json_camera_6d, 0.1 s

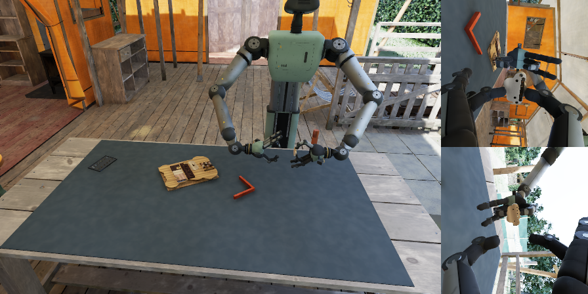R 310 24 1479, 99 8 -9, 2 -86 -52, 45, tips 0 -32 129, 23 102 129, 0 30 131, -23 101 131. L 392 25 1486, -99 -3 12, -3 -86 -51, 28, tips 0 25 129, 23 -78 145, 0 -21 131, -23 -77 145. Base. Camera 987, 0 -86 -52
{"right": {"position": [0.310, 0.024, 1.479], "rotation": [0.121, -0.509, 0.852, 0.023, -0.857, -0.516], "gripper": 0.045, "thumb": [0.000, -0.032, 0.129], "index": [0.023, 0.102, 0.129], "middle": [0.000, 0.030, 0.131], "ring": [-0.023, 0.101, 0.131]}, "left": {"position": [0.392, 0.025, 1.486], "rotation": [-0.119, 0.515, -0.849, -0.033, -0.857, -0.515], "gripper": 0.028, "thumb": [0.000, 0.025, 0.129], "index": [0.023, -0.078, 0.145], "middle": [0.000, -0.021, 0.131], "ring": [-0.023, -0.077, 0.145]}, "base": [0.000, 0.000, 0.000]}

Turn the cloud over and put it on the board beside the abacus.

{"right": {"position": [0.310, 0.024, 1.479], "rotation": [0.121, -0.509, 0.852, 0.024, -0.857, -0.515], "gripper": 0.045, "thumb": [0.000, -0.032, 0.130], "index": [0.023, 0.102, 0.130], "middle": [0.000, 0.030, 0.130], "ring": [-0.023, 0.103, 0.129]}, "left": {"position": [0.386, 0.024, 1.483], "rotation": [-0.119, 0.517, -0.847, -0.005, -0.854, -0.521], "gripper": 0.013, "thumb": [0.000, 0.016, 0.125], "index": [0.023, -0.079, 0.145], "middle": [0.000, -0.007, 0.124], "ring": [-0.023, -0.077, 0.146]}, "base": [0.000, 0.000, 0.000]}
